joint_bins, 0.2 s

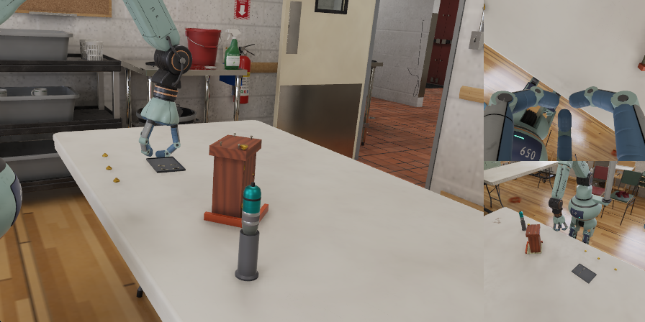R joints -8 38 106 1 44 88, 429 64 142, -22 -1 -98, 14 -99 -2, 16, tips 0 -16 132, 14 8 132, -13 8 132. Torso joints 321. Base. Camera 31 -1029 494, 50 82 -29, 86 -51 6

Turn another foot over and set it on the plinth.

108 133 127 126 122 129 29 128 128 128 128 128 128 128 128 128 128 128 128 128
